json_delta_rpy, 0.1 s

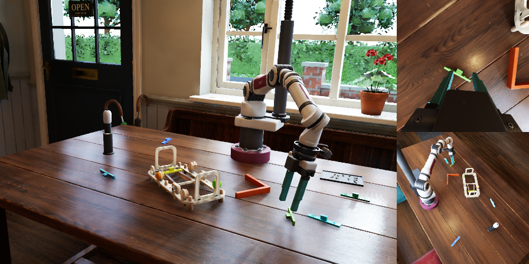R 456 286 49, 5 -18 -98, -65 -75 10, 46. Camera 1375 488 471, -85 -46 -24, -49 87 3

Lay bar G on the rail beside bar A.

{"arm": {"position": {"x": -0.7, "y": -0.4, "z": 0.8}, "rotation": {"roll": 0.5, "pitch": 1.4, "yaw": 3.9}}}
